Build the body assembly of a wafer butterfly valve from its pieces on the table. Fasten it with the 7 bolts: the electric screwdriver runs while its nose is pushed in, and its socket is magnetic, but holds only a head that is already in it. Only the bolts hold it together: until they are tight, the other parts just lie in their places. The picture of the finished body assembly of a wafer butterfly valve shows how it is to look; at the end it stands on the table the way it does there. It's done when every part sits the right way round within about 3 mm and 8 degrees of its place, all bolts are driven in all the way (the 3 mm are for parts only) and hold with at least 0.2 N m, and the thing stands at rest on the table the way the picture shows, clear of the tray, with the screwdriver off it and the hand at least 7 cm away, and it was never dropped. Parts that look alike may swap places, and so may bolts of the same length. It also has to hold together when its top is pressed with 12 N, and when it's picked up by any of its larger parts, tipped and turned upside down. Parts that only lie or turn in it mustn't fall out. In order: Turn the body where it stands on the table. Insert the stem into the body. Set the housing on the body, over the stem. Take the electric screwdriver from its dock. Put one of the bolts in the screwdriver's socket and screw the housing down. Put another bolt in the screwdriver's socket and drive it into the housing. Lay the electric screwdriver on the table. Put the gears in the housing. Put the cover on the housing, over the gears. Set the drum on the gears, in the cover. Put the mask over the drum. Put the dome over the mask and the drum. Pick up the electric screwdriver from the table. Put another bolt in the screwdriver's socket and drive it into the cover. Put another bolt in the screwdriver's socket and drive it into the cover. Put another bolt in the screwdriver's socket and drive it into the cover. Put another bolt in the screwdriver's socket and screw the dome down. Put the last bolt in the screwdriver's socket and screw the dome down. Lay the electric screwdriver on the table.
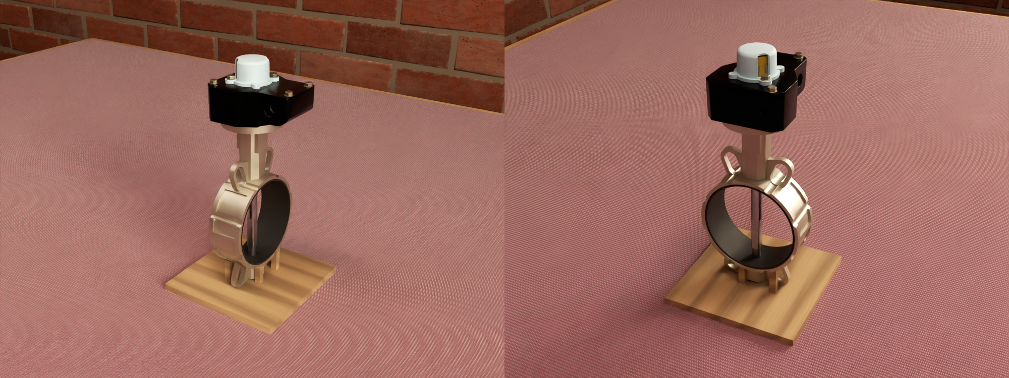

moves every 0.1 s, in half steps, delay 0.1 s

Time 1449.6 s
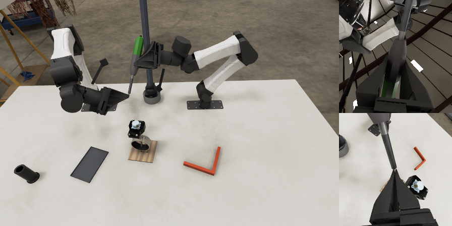C549 R460611378583555509549436441002 L464590396415460467551445434030

R503482512502496492500 L515476494501492518500
R501488506500498496500 L517464497499496522500
R502490503 L518462499
hold
L516462500
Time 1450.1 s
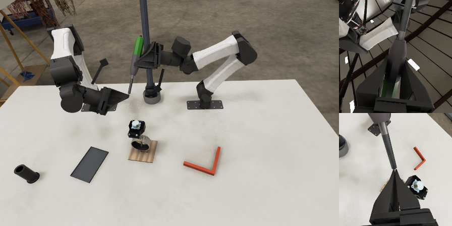C549 R460612378583556509550436442002 L464589396416458465554448434030

hold
R503490505500498496500
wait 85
R501490506501498497514
R501494502499500498512
R500496500
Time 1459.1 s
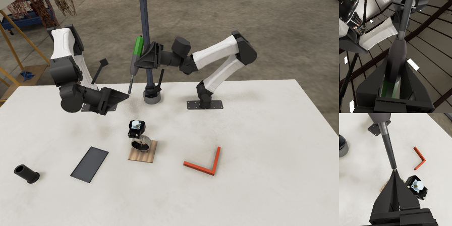C549 R460612378583556509550436442010 L464589396417458465554448434030

hold
R499496498 L517460501497500518500
R487496489
R473496479498500497500
R463498469
R458502460 L515460502
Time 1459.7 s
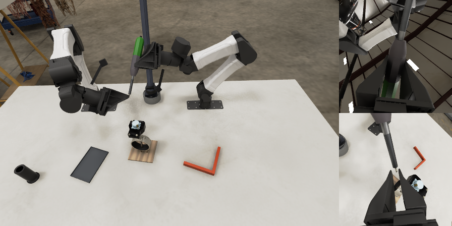C549 R458612377583556508549436441014 L464589395417458464555448435030

R462504464
R469502472499496498500
R477500481
R484496484501496497500
hold
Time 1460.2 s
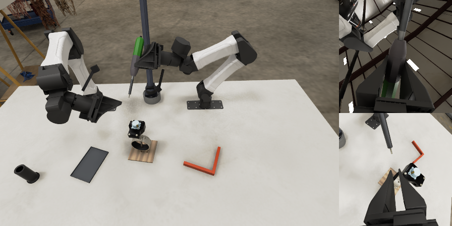C549 R452614370582557507549436441014 L464589395417458464555448435030

hold
hold
R498490497500498496500
R500488496
hold
hold
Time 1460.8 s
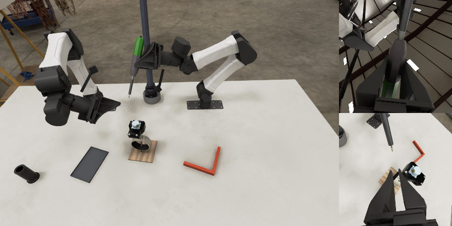C549 R451615370582557508550436441014 L464590395417458464555448435030

hold
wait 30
R500490493500498496495
R507492489491496493500 L518448503496500521500
R518494483483490491497 L521434504497502525500
R522492471472486489500 L524432505
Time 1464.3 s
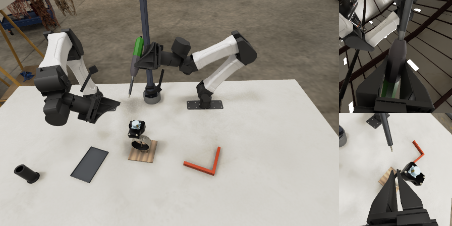C549 R451615370582557508550436442007 L464590395417458464555448435030

R525492457464482487500
R527488444456478484500 L511424496497502523500
R531488439450476483500 L497416483501502518500
R534488436447474481500 L477400462505502513500
R536490439445474482500 L461382439511500507500
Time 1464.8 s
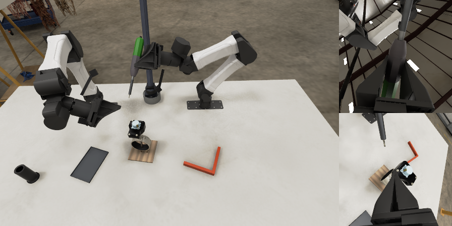C549 R453615365583556506552429452000 L464590395417458463555448435030

R539492440445472482500 L454374418518500503500
R540494441445470482500 L452378403525502499500
R540496446445470482500 L455396397531502493500
R541498448445470482500 L463418399538504489500
R540502453447470481500 L475442408543506486500
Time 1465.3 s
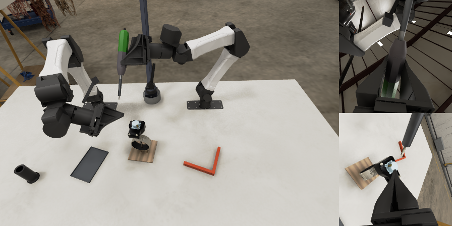C549 R459615354586551503550415482000 L456576378417468454556451433030

R540504458449470481500 L490458420547506486500
R537518464458472483500 L507470433549506489500
R531534474466476486500 L519476447551504493500
R524542481 L527482463549504496500
R520542486483486491500 L530484475545504501500
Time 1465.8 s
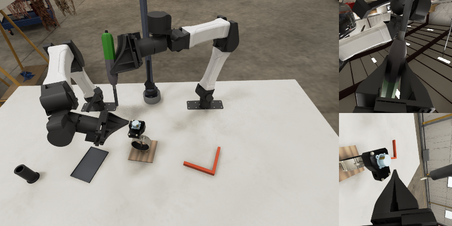C549 R463618348589546503545411508000 L454573360416493446552463423030

R515542494 L530494491536504506500
R511540498 L528502504525504511500
R510534501 L520488509510504517500
L510464508497504525500
R505512501498496497500 L505456509
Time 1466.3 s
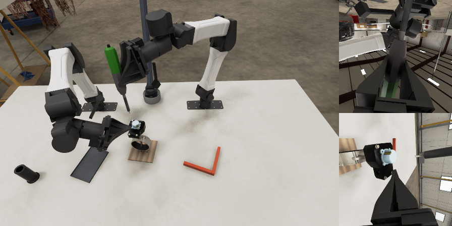C549 R465622346590544503543411516000 L459581356417512446551480417030

R501498502499498498500 L506444506
R501496502499500498500 L507428503481502530500
R501496502 L508418505
R501496502 L507414503480500528500
L503414501480500526500
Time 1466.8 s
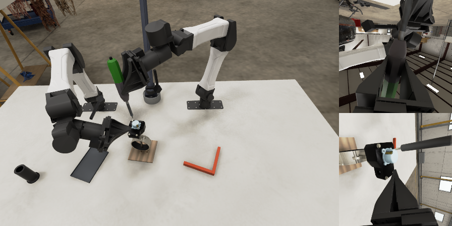C549 R464623346590544503543411517000 L459589356417517447550483415030

L500414500
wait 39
R502502503495496496500 L500416500481500523500
R502506503494494494500 L500418500
R502512503
R503516505497496495500
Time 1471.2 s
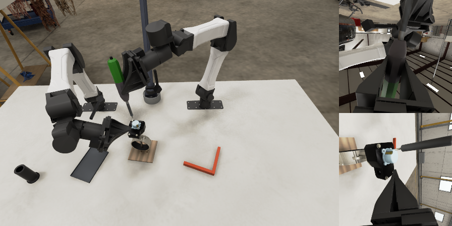C549 R464623346590544503543411517000 L459589357416516448550483415030

R503518505 L505418497481500527500
R503516505 L510420497481500530500
R502514503498498497500 L507428496
R501512502497498499500 L507436496
R498514501498500501500 L506438499
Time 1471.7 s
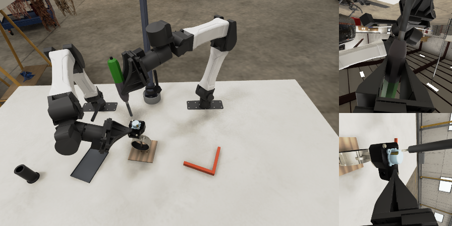C549 R464626346590544503542411518000 L459590356416516447550483415030

R497522499499500503500 L505432501
R496530500500502507500
R495538499502502511500 L505414504480502528500
R492546498501504513500 L503412501481502527500
R490554494503504517500 L500412500480500526500
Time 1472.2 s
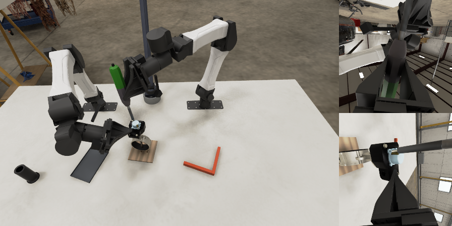C549 R464626346590543503542411518000 L459594356417517447550483415030

R488556496 L499414498
R490554494501506518500 L499414498481500523500
R489552493502506520500
R489550493503508521500
R488548491
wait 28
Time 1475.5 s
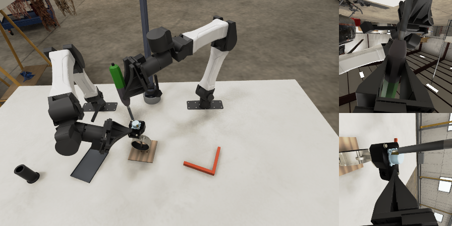C549 R464626346590544503543411518000 L459594356417517448550483415030

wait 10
L499416498
L496422498482500525500
L495430499483500526500
L493432497
L493436497484500524500
L496446498487500522500
L496452498490500518500
L497464499492500514500
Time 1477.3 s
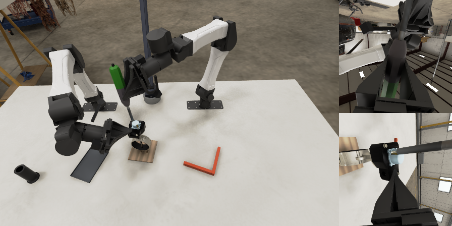C549 R464626346590544503543411518000 L458595356416516448550483415030

L497474499496500512500
L497476499
hold
hold
hold
hold
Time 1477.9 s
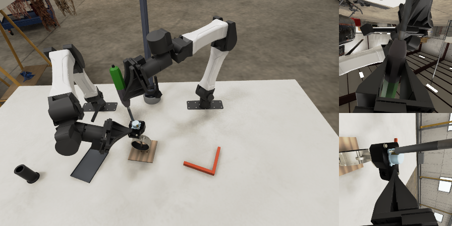C549 R464626346590544503543411518000 L458596356416517448550484415030

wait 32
L499468498493500511500
L502460499489498509500
L503456501488498507500
hold
L507452496486496508500
L512440488486494511500
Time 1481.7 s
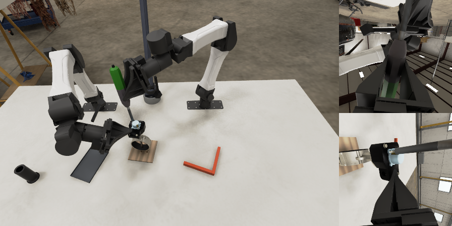C549 R464626346590544503543411518000 L458596356417517448550483415030

L511434487487494513500
L506432490487496517500
L500440496490500515500
L502454499493500511500
L502462503495500508500
L499466510497502507500
L496460512495502508500
L492446510491502512500
L491448505489502513500
L491466505493502511500
L492484507495502508500
L496498509499502503500
L499506510502502499500
L501508506501500497500
L503508505
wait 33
L500502504499500498500
L496480505497500507500
L493462504494502513500
L495470503496502509500
L499480505499500505500
L498476508
L497468511499502505500
L496464512498502508500
L494464513
L489466509496502512500
L488474507
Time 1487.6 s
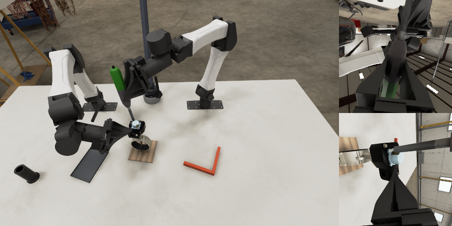C549 R464626346590544503543412518000 L458596356417518448550483415030

L488478507
hold
L491478505494500510500
L492476502
hold
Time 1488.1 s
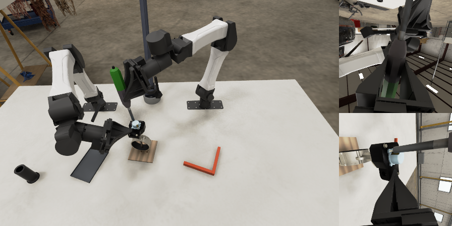C549 R464626346590544503543412518000 L458597356417518448550483415030

hold
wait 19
L493474504
hold
hold
hold
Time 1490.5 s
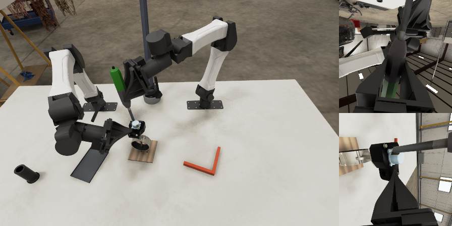C549 R464626346590544503543412518000 L458597356417518447550483415030

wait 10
L497474502
L501472497499502510500
L502478496502502511500
L503484493504502514500
L503488493506502515500
L506492490509502515500
L506494490511502514500
L507494489512502516500
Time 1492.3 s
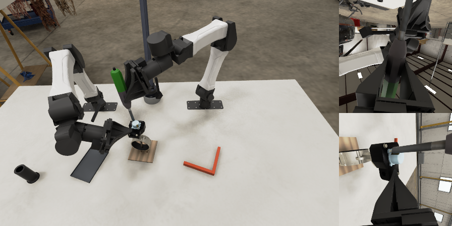C549 R464626346590544503543412518000 L459597355417518448551486415030

L507498491511502514500
L507500491511502514500
L506502494509502511500
L504504495508502509500
L504522500511502503500
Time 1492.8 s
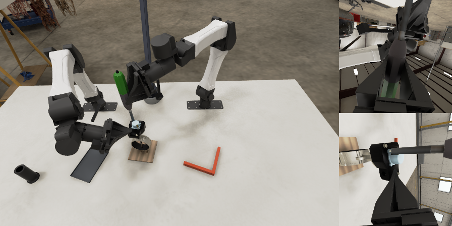C549 R464626346590544503543412518000 L461598353416517449551494414030

L505544504514502496500
L507566508519502489500
L509588511524502481500
L514608515530502475500
L518630519535500470500
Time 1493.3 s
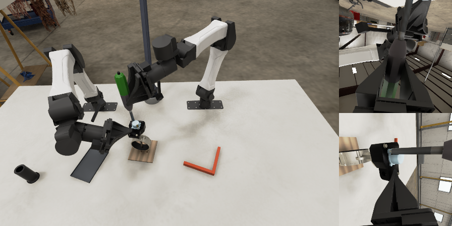C549 R464626346590544503543412518000 L461598353415517449551497414030

L523650523541500464500
L528668527547500458500
L536688532551500453500
L541706538557500447500
L542710540558500445500
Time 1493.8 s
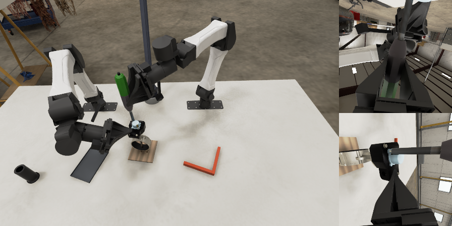C549 R464626346590544503543412518000 L461599353415517450551497414030

L542710540
L542708540
hold
L542706540
hold
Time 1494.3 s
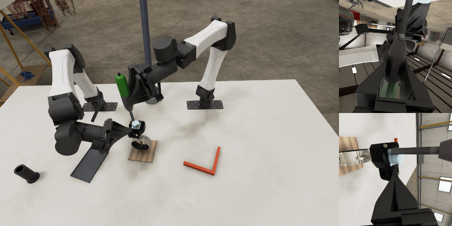C549 R464626346590544503543412518000 L461600353415518450551497414030

L542706540
hold
hold
hold
L542706540
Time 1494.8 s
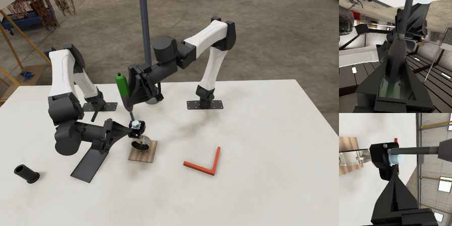C549 R464626346590544503543412518000 L461600353415518450551497414030

hold
hold
L542706540
hold
L542706540
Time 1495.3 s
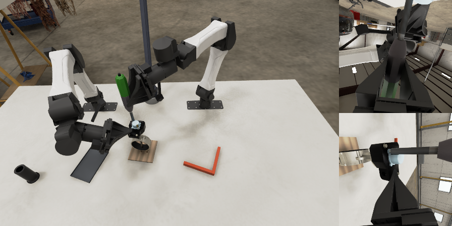C549 R464626346590544503543412518000 L461600353415518450551497414030

hold
hold
hold
L542706540
hold
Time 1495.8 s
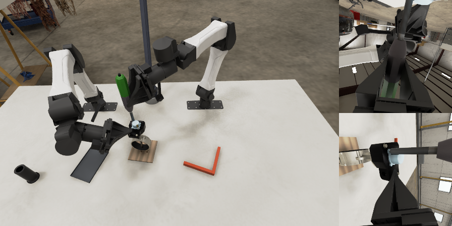C549 R464626346590544503543412518000 L461601353415518450551497414030

hold
hold
hold
hold
hold
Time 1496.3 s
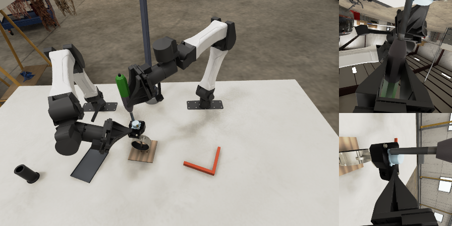C549 R464626346590544503543412518000 L461601353415518450551497414030

L542706540
hold
hold
hold
hold
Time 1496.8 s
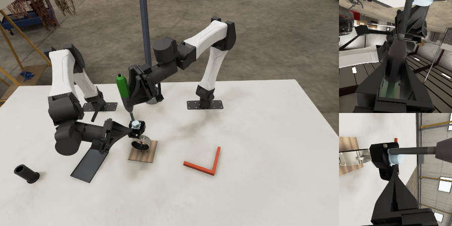C549 R464626346590544503543412518000 L461601353415518450551497414030

hold
hold
hold
hold
hold
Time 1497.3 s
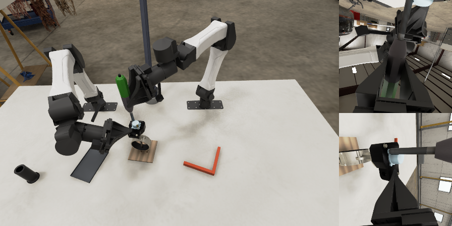C549 R464626346590544503543412518000 L461601353415518450551497414030

L544700539
L544694539553498445500
L542698540
L542704540
L542706540
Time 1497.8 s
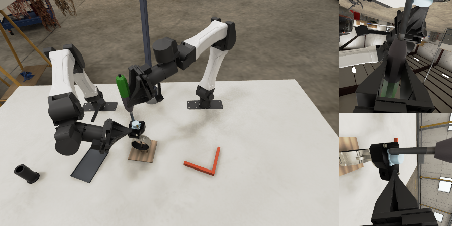C549 R464626346590544503543412518000 L461601353416518450551498414030

hold
L544706539
hold
hold
hold
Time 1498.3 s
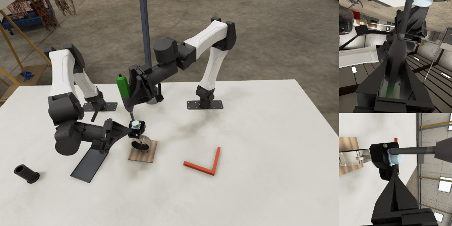C549 R464626346590544503543412518000 L461601353415518449551498414030

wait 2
L539690535550498447500
L533660524545498454500
L528630516537498461500
L520598507530498468500
L515570502523498477500
L511546498516498484500
L507522496508498490500
L502496492502498499500
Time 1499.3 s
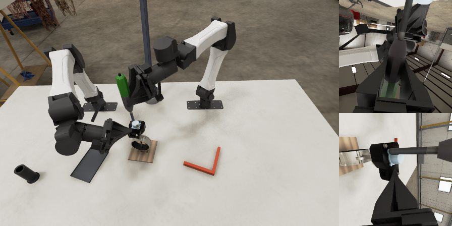C549 R464626346590544503543412518000 L461599352416517449551497414030

L499470491496498505500
L499446491488498512500
L498422492482500517500
L497396490477500523500
L498364492468500533500
L500326496457500542500
L502294499451500550500
L505264504443500557500
L508252505439500562500
L509250507
L508260505443500557500
L504280502451500550500
L502302499457500542500
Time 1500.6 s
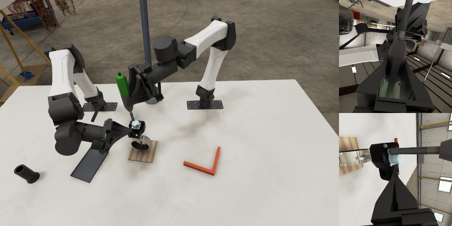C549 R464626346590544503543412518000 L461597352416514448552497415030

L503336498467500531500
L506398499483500515500
L508448498496500498500
L507462500500500493500
L503446501498502497500
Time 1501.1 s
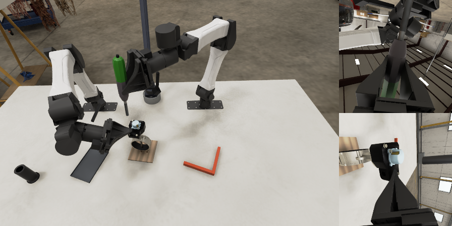C549 R464626346590544503543412518000 L461585352415506448552495414030

L500424500
L502404499
L501394497
hold
hold
